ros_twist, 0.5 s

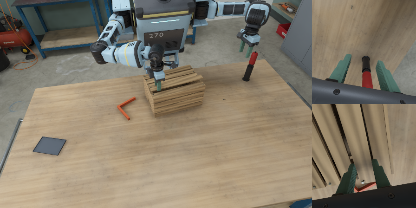R 499 -104 187, 0 -1 -100, 99 15 0, 33. L 399 420 265, 0 0 -100, -99 -16 0, 52. Base. Camera 1331 -203 931, -68 7 -73, 15 99 -4

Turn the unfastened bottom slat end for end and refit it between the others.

right_twist: {linear: {x: 0.000, y: 0.000, z: 0.000}, angular: {x: 0.00, y: 0.00, z: 0.00}}
right_gripper: {position: 0.024}
left_twist: {linear: {x: 0.000, y: 0.000, z: 0.000}, angular: {x: 0.00, y: 0.00, z: 0.00}}
left_gripper: {position: 0.052}
cmd_vel: {linear: {x: 0.000, y: 0.000}, angular: {z: 0.000}}
